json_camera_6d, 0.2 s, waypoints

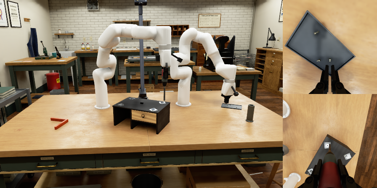R 145 -124 1356, 3 96 27, 8 27 -96, 36. L 680 48 1757, -1 94 33, -95 9 -29, 5. Camera 585, -1 -96 -27
{"right": {"position": [0.145, -0.124, 1.356], "rotation": [0.996, -0.054, 0.069, 0.081, 0.271, -0.959], "gripper": 0.036}, "left": {"position": [0.680, 0.048, 1.757], "rotation": [0.302, 0.322, -0.898, -0.953, 0.092, -0.288], "gripper": 0.005}}

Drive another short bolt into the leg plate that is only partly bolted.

{"right": {"position": [0.145, -0.125, 1.356], "rotation": [0.996, -0.053, 0.069, 0.081, 0.271, -0.959], "gripper": 0.000}, "left": {"position": [0.680, 0.047, 1.757], "rotation": [0.302, 0.321, -0.897, -0.953, 0.092, -0.288], "gripper": 0.008}}
